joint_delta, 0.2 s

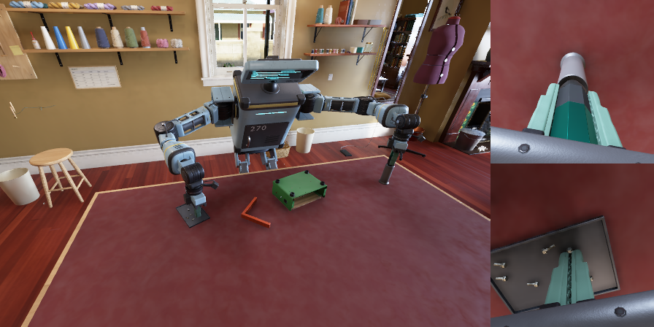R joints 101 64 -82 90 -100 81 -83, 519 -437 15, 1 -2 -100, 95 33 0, 2. L joints 113 76 -80 86 -92 94 -117, 487 544 132, -1 0 -100, 80 -59 -1, 31. Torso joints 361. Base. Camera 1260 -399 688, -84 20 -51, 23 97 0

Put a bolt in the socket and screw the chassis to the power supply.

R500498500498500499500503 L498499499499500497499484 B500500500
